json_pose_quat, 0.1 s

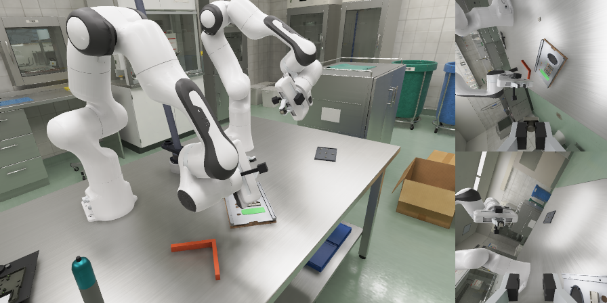R 467 -33 178, 1 100 -3, 45 -3 -89, 25. L 372 282 275, -1 -86 -51, 24 49 -84, 9. Camera 964 -655 585, -64 65 -41, 73 69 -5
{"right": {"position": [0.467, -0.033, 0.178], "rotation": [0.678, -0.698, -0.162, -0.164], "gripper": 0.025}, "left": {"position": [0.372, 0.282, 0.275], "rotation": [0.054, 0.109, 0.861, -0.493], "gripper": 0.009}}

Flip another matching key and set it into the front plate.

{"right": {"position": [0.467, -0.031, 0.177], "rotation": [0.689, -0.689, -0.156, -0.162]}, "left": {"position": [0.392, 0.236, 0.259], "rotation": [0.075, 0.120, 0.834, -0.533], "gripper": 0.000}}
